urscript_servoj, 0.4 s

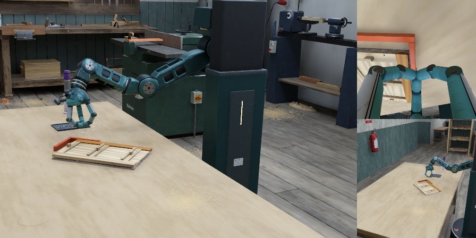R joints -85 56 60 25 -85 167, 55 592 61, -23 -11 -97, 31 -95 4, 2, tips 0 -10 135, 7 4 135, -8 5 134. Torso joints 486. Base. Camera -1737 1104 593, 86 -45 -26, -46 -89 3
servoj([-1.4778, 0.9858, 1.0491, 0.4403, -1.4790, 2.9221])
rq_move(252)
set_thumb([0.000, -0.010, 0.135])
set_index([0.007, 0.004, 0.135])
set_middle([-0.008, 0.005, 0.134])
set_torso([0.486])
set_base([0.000, 0.000, 0.0000])

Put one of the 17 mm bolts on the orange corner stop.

servoj([-1.5215, 1.0047, 1.0192, 0.4428, -1.4653, 2.9641])
rq_move(255)
set_thumb([0.000, -0.008, 0.134])
set_index([0.003, 0.002, 0.131])
set_middle([-0.005, 0.005, 0.133])
set_base([0.000, 0.000, 0.0002])
